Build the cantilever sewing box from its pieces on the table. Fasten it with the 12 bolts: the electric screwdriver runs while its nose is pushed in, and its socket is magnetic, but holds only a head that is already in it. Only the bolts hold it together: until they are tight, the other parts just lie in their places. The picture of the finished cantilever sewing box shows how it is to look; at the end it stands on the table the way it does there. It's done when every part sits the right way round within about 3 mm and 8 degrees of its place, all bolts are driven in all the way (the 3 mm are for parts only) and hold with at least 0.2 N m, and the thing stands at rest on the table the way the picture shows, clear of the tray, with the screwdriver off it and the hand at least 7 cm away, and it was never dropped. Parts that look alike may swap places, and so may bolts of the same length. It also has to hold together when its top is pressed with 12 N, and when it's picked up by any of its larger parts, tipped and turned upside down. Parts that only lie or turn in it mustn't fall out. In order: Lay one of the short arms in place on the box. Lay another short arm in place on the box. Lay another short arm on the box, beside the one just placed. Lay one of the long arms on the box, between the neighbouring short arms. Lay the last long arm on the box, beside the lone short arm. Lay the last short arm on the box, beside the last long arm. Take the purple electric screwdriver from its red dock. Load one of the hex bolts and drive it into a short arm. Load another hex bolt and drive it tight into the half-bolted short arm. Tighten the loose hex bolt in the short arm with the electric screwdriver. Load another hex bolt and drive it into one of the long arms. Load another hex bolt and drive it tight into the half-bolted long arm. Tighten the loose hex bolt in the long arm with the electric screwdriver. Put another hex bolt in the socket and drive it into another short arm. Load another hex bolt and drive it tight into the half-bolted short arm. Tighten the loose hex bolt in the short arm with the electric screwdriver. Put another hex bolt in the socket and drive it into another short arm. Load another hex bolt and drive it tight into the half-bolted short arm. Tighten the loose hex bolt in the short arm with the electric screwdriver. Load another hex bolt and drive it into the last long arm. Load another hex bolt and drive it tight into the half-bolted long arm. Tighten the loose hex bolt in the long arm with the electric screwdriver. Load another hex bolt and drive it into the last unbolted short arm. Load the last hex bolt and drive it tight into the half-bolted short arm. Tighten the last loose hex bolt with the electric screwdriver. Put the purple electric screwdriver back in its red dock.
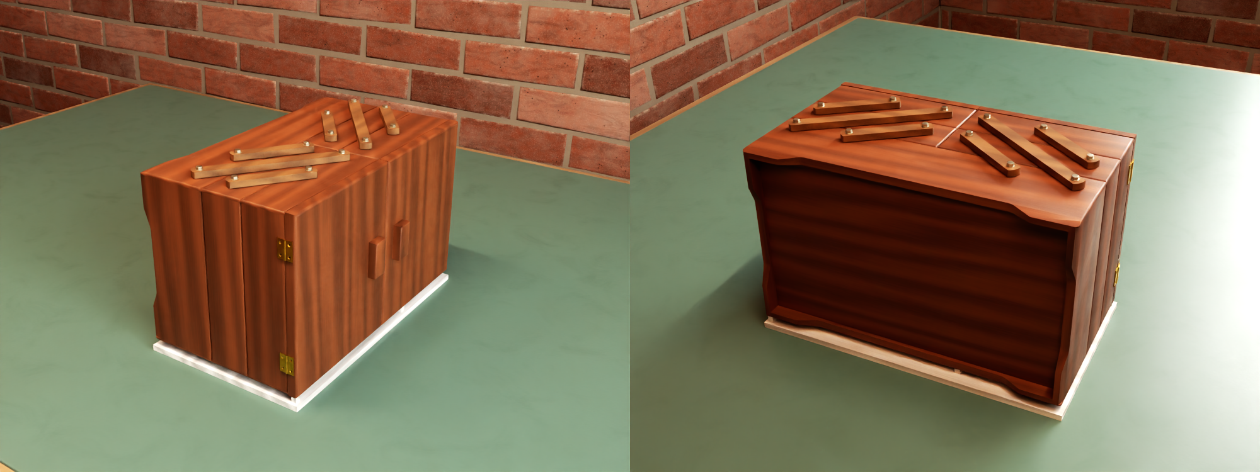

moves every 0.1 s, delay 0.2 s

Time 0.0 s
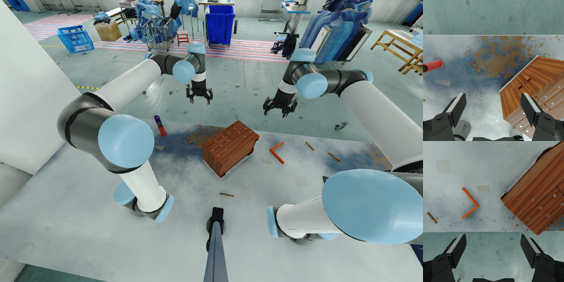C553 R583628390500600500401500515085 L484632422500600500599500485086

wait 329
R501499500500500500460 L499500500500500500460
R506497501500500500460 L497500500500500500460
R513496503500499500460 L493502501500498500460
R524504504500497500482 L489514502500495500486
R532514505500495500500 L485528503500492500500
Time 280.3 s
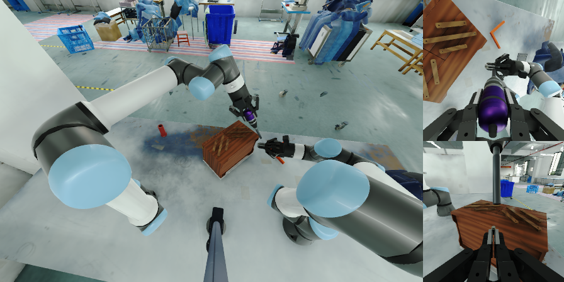C553 R566655363407516532532500595002 L546611370550585483585448490036

L519498496505500515500
L518499496505500514500
L518501496505500514500
L518502496504500514500
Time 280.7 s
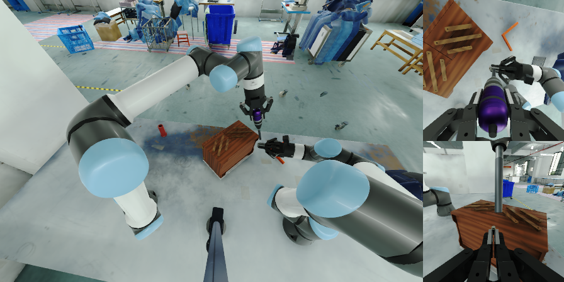C553 R566655363407516532532500595002 L552611369531594488594467487036

L519502496504500515500
L516502497504500513500
L511503498503501509500
L506502500501500504500
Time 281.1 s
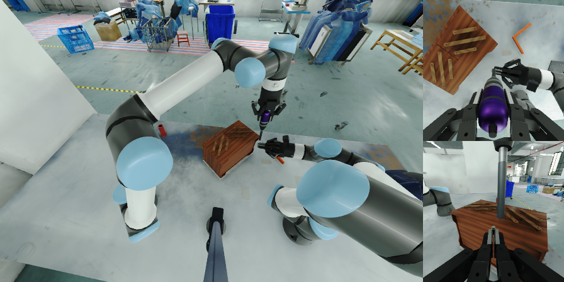C553 R566655363407516532532500595002 L561611367508600496599492486036

L503502500
L501501501500500500500
hold
L500499500
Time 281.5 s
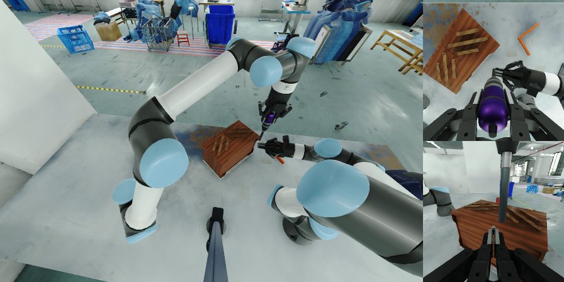C553 R566655362407516532532500595002 L564612367499600499599501485036

hold
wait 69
L499499499500502500500
L498500497500507500500
L498500495500512500500
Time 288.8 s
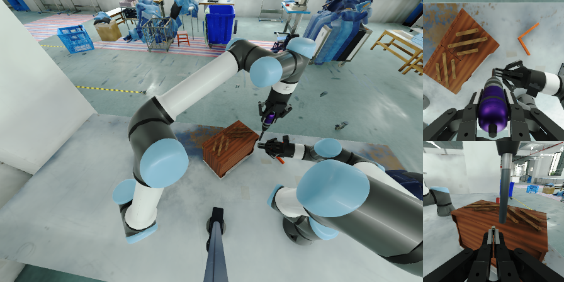C553 R566655363407516532532500595002 L564613367499600499599501485036

L498500494500513500500
L498500495500513500500
L498501496500513500500
R500499500 L498502497500513500500
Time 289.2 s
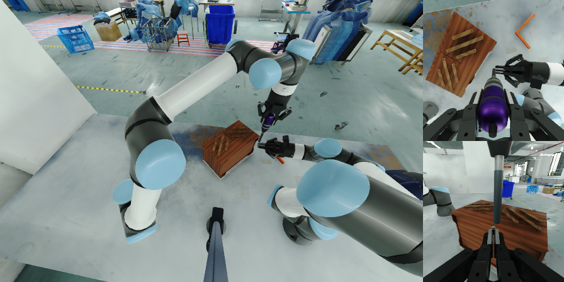C553 R566655363407516532532500595002 L564613364499600499595500469036

L499501498500513500500
L500500499500511500500
L501500500500506500500
hold
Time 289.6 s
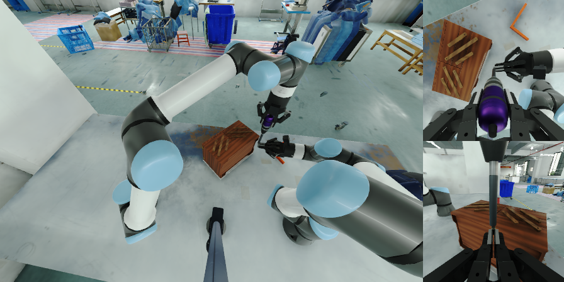C553 R566655363407516532532500595002 L563614363499600499587500451036

hold
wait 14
L500500500
L500502501
hold
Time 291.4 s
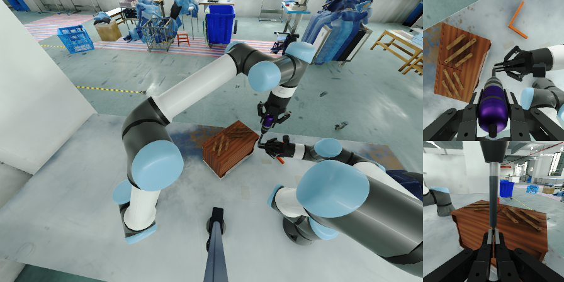C553 R566655363407516532532500595002 L563614363499600499585500448036

L500501500
hold
L501501500
hold
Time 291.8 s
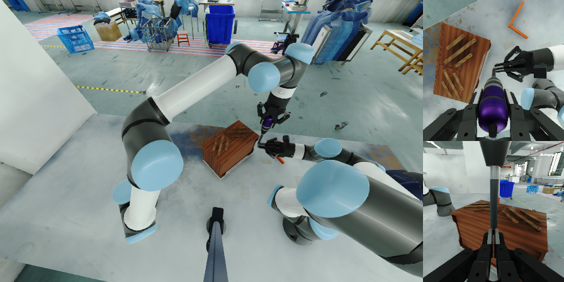C553 R566655363407516532532500595002 L563615364499600499585500448036

L500501500
hold
L500500500
hold
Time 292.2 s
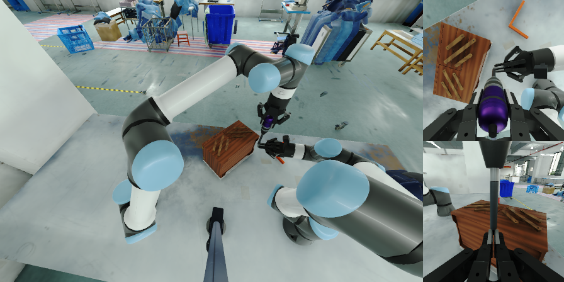C553 R566655363407516532532500595002 L563616364499600499585501448036

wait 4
R500500500500500501500
hold
hold
hold
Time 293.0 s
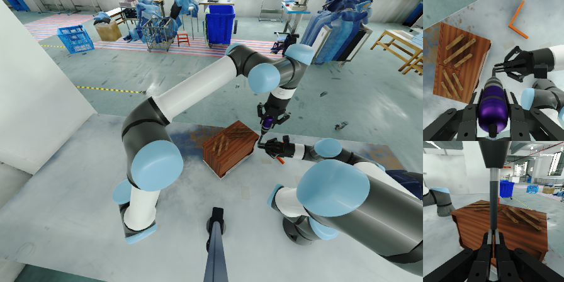C553 R566655362406515532532500595002 L563616364499600499585500448036

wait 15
R500500500500500500506
hold
hold
hold
hold
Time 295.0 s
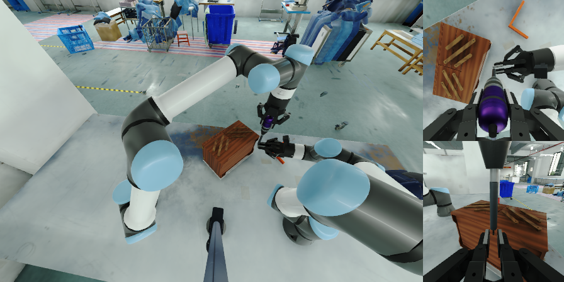C553 R566655363406516532532500595012 L563616364499600499585500448036

hold
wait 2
R503500499 L498498501
R511499496 L492495502500498500500
R520499493499500499503 L483493504500496500500
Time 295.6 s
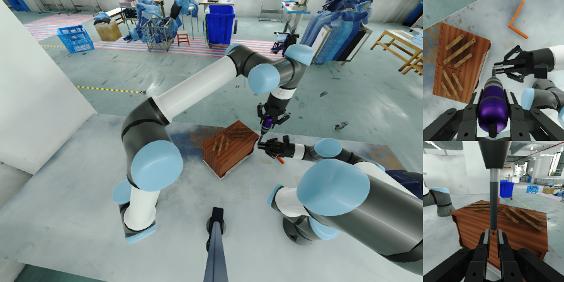C553 R566655363406515532532500595012 L563616364499600499585500448036

R527501491495499496503 L471495507500494500500
R531504490491499494494 L462498509500493500500
R533507490488500492500 L457499510501492500500
R534510489487501490500 L455499510501492501500
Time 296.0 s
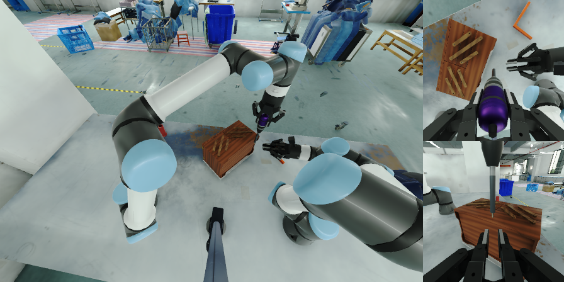C553 R574655360407519532533502595015 L556614365499600499588500453036

R533512488486502490500 L456499509500492501500
R534513488486503489500 L456500509500492501500
R534513489487504489500 L456500509500492500500
R535513489487506489500 L456499509500492500500
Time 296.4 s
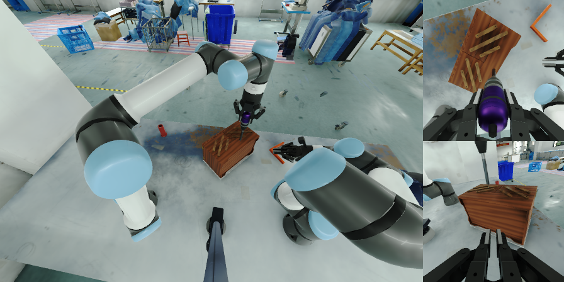C553 R589659355411535529536515592009 L537615370499600499593501464036

R536514488487506490500 L459500508500492501500
R535514487487507490500 L465501507500492501500
R534514486487508489500 L472502506500492501500
R532514486488508489500 L480502505501493501500
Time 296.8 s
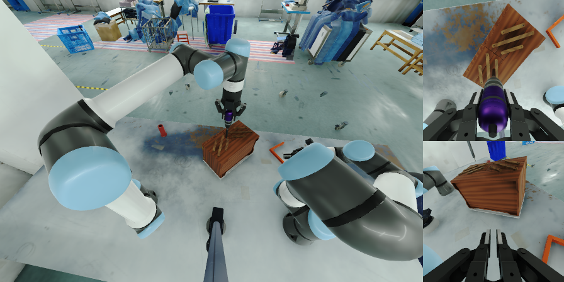C553 R604665350419552527546526585009 L518615374500600499597500475036

R532515486488508490500 L486504504501496501500
R533515486488509490500 L492504502
R533516487488510490500 L496503501500500500500
R533516488489510490500
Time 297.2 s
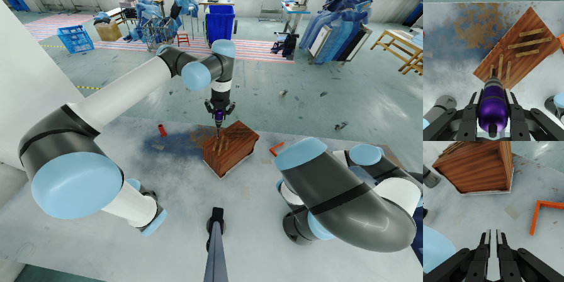C553 R618671344431568526560533573009 L509617376499600499599501485036

R534516489489511490500
R535514488489511490500
R536514487490511491500
R535514487491512491500
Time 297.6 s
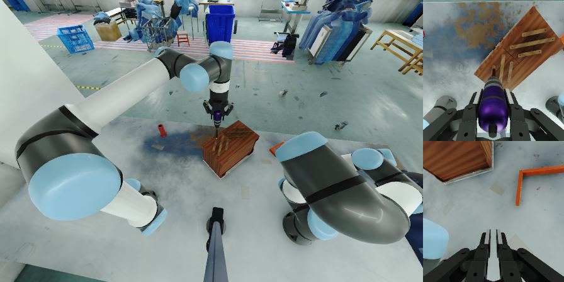C553 R632678339444580523574535557009 L507618376499600499599501485036

R536515487490512490500
R536515487490512490500
R536515487491513491500
R534514488492513491500
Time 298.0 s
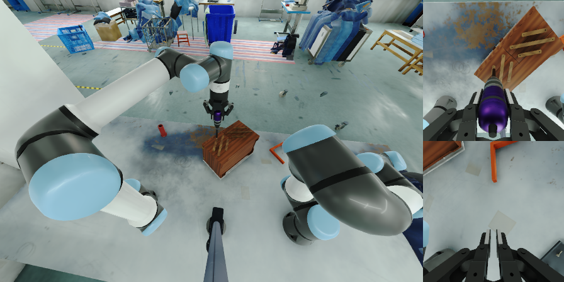C553 R646683334456588521585533541009 L508618376499600499599501485036

R534515489492513490500
R533515490492513490500
R531514490492513491500
R529513490492514491500
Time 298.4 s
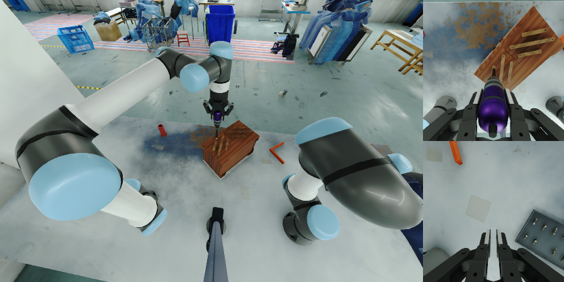C553 R663690328473595515595525517009 L508618376499600499599501485036

R525512491493514490500
R522511492493514490500
R518509494493513491500
R513509495494512492500
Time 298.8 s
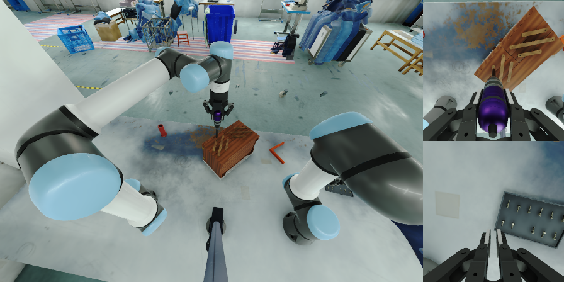C553 R675696323487599508599514496009 L508618376499600499599501485036

R509510496496509494500
R506509497498505496500
hold
hold
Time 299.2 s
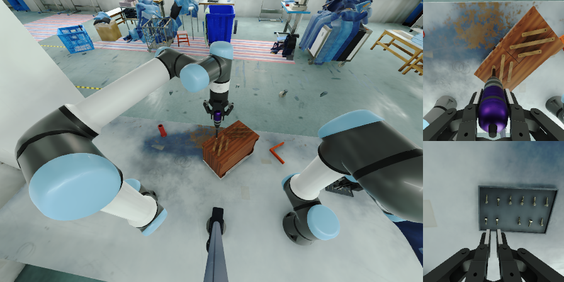C553 R681700321497600501598503478009 L508618376499600499599501485036

R500500500
hold
hold
hold
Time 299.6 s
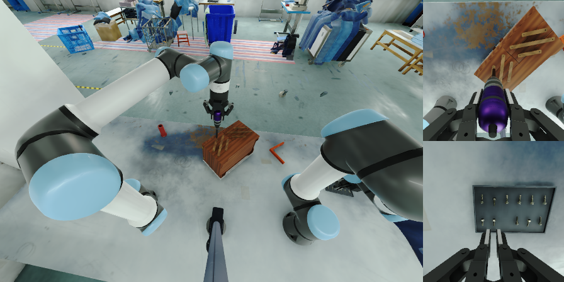C553 R682702321499600500597501476009 L508618376499600499599501485036

hold
hold
hold
hold
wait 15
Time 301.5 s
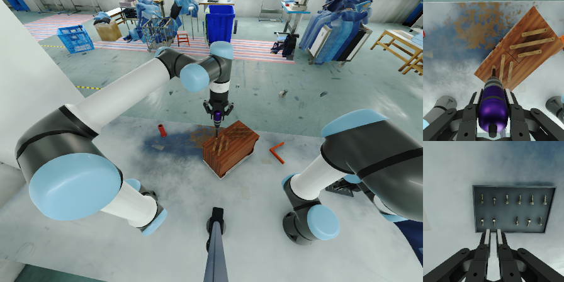C553 R682702321499600500597501476009 L508618376499600499599501485036

hold
hold
hold
hold
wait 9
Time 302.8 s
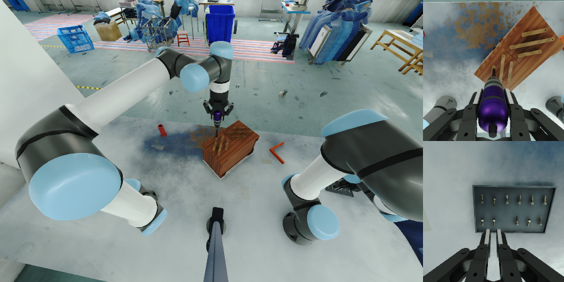C553 R682702321499600500597501476009 L508618376499600499599501485036

hold
hold
hold
hold
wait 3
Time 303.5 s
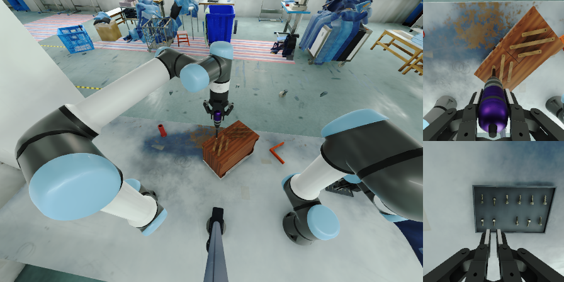C553 R682702321499600500597501476009 L508618376499600499599501485036

hold
hold
hold
hold
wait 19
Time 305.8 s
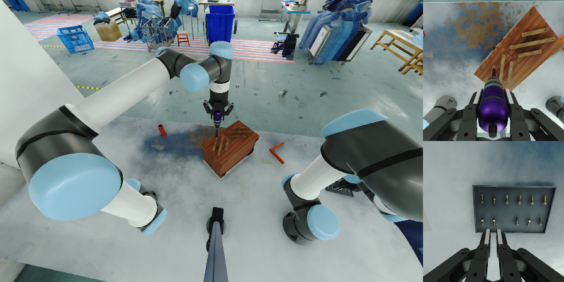C553 R682702321499600500597501476009 L508618376499600499599501485036

hold
hold
hold
hold
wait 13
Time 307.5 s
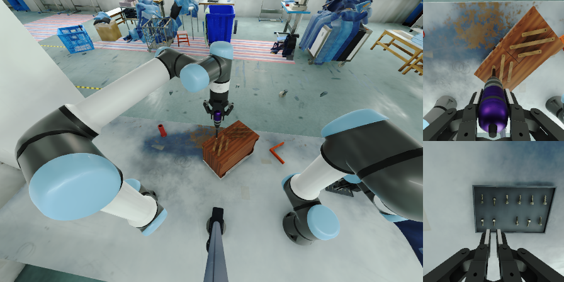C553 R682702321499600500597501476009 L508618376499600499599501485036

hold
hold
hold
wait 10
R500501500 L500500500
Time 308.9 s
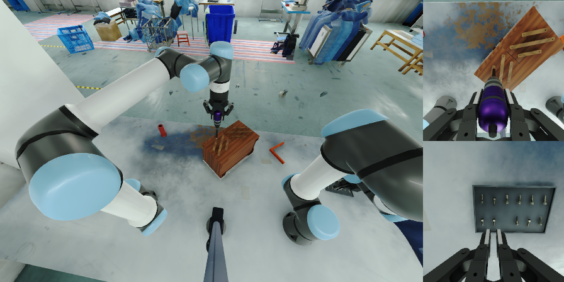C553 R682702321499600500597501476009 L508618376499600499599501485036

R501506501 L500504500
R501512501 L500508499
R500514501 L500508500
R500513500 L499505500
R500511500 L499502500
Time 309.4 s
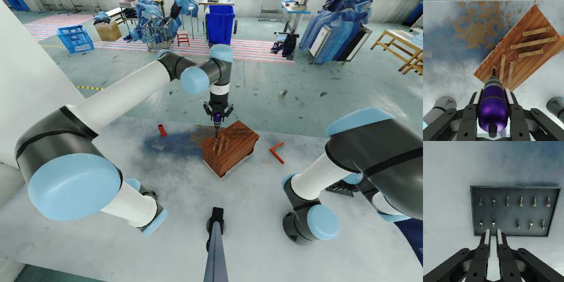C553 R682705321499600500597501476009 L508620376499600499599501485036

R501507500
R500503500500499500500
R500501500
hold
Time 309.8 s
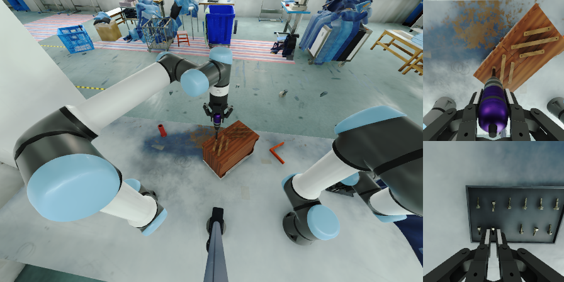C553 R682709321499600500597501477009 L507622376499600499599501485036

hold
hold
hold
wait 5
R500501500500500500503
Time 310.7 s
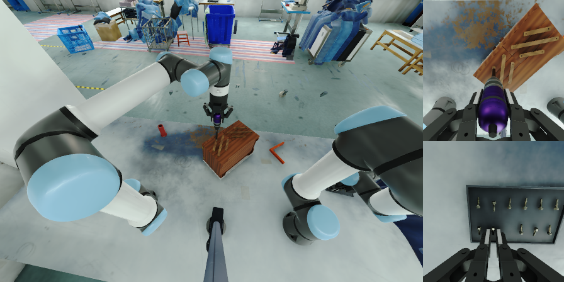C553 R682709321499600500597501477009 L507622376499600499599501485036

R500501500500500500503 L500500501
R500501500500500500488 L500502501
L500503501
L501502501
